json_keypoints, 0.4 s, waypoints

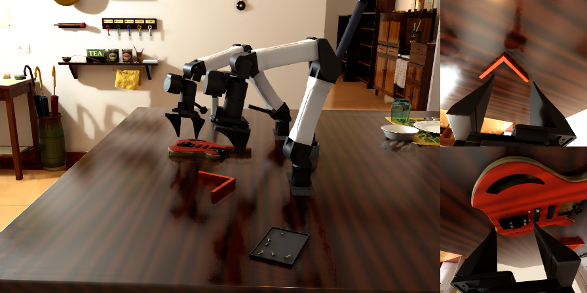R 449 -34 821, 10 34 -93, -95 31 1, 72. L 251 349 887, 18 3 -98, -17 99 -1, 72. Camera 263 1599 1262, 4 -96 -28, -100 -4 1
{"right": {"points": [436.2, -74.9, 933.0, 492.6, -48.2, 820.6, 404.8, -19.7, 821.3]}, "left": {"points": [229.3, 345.7, 1005.3, 243.4, 394.1, 887.1, 259.2, 303.5, 887.6]}}

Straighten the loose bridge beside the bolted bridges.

{"right": {"points": [438.5, -79.2, 916.6, 494.3, -53.0, 803.7, 406.5, -24.4, 804.7]}, "left": {"points": [229.5, 345.8, 1005.2, 243.6, 394.2, 887.0, 259.3, 303.7, 887.6]}}
